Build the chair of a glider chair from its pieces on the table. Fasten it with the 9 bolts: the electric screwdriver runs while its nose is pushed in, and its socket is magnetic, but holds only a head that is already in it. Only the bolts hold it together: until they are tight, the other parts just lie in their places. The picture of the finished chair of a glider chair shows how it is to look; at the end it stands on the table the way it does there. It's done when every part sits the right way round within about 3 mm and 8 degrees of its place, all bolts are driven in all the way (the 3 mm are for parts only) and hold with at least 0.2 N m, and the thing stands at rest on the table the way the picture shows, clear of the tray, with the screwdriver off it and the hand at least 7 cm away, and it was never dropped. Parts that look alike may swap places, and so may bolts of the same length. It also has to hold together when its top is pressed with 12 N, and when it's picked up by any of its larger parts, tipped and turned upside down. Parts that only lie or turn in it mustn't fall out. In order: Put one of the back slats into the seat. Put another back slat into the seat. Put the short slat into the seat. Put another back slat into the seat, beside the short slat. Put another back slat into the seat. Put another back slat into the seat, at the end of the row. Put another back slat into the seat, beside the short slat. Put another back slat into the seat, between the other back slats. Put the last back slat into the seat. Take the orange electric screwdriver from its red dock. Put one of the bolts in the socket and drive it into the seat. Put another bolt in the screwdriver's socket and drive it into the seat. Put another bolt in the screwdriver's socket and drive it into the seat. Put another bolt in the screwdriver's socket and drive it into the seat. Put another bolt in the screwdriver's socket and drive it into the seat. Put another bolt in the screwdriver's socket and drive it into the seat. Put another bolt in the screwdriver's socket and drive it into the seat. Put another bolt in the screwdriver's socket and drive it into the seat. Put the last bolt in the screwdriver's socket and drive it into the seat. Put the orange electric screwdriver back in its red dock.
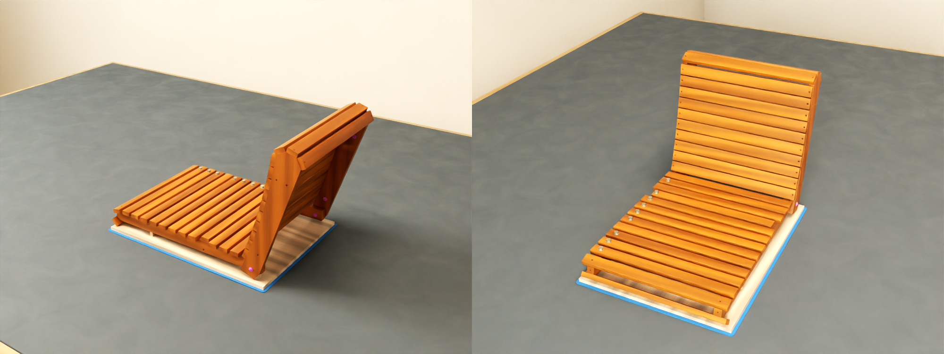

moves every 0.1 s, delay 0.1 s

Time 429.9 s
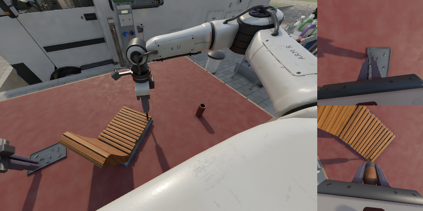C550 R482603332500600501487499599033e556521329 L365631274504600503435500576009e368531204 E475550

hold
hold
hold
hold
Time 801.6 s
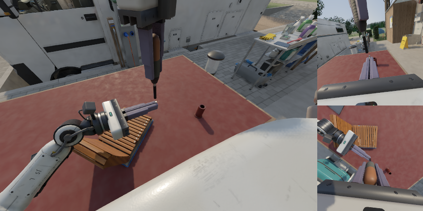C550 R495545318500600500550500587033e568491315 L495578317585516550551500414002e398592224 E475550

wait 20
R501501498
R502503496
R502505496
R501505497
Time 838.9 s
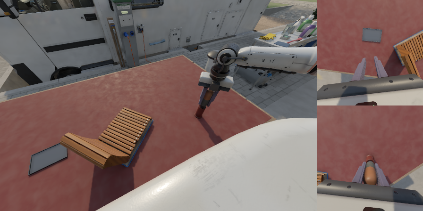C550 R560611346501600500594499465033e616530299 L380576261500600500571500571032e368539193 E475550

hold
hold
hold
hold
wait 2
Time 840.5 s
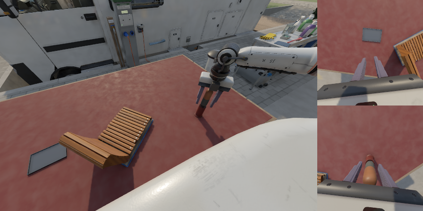C550 R560611345501600500593499464062e616530299 L380575262500600500571500571032e368539194 E475550

R500490501
R501481501
R501472500
R500464501
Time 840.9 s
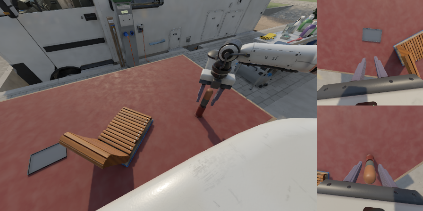C550 R560606346501600500593499464062e617530298 L380575262500600500571500571032e368539194 E475550

R499460502
R498458501
R498459499
R499462499
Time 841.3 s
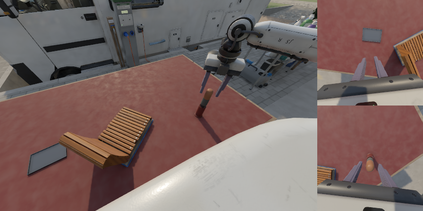C550 R559587346500600500593500464062e616527298 L380575262500600500571500571032e368539194 E475550

R500467499
R500477500
R501487500
R501494500
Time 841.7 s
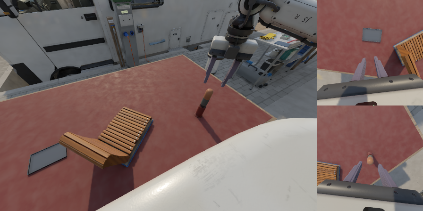C550 R559575346501600500594500465062e615524299 L380575262500600500571500571032e368539194 E475550

hold
hold
hold
hold
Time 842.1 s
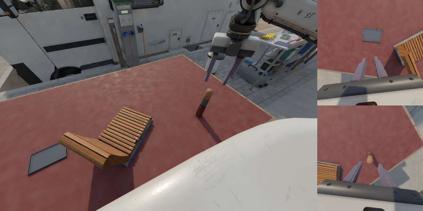C550 R559574346501600500593499465062e615524299 L380575262500600500571500571032e368539194 E475550

hold
hold
hold
hold
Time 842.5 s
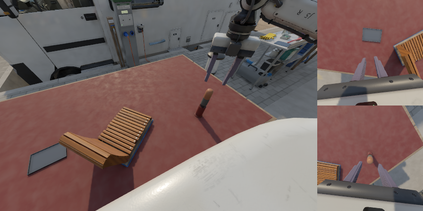C550 R559574346501600500593499465062e615524299 L380575262500600500571500571032e368539194 E475550

hold
hold
hold
hold
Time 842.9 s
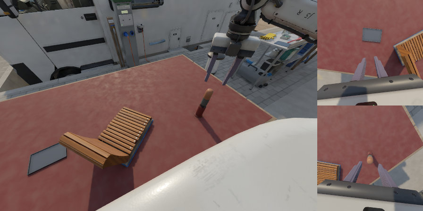C550 R559574346501600500593499465062e615524299 L380575262500600500571500571032e368539194 E475550

done
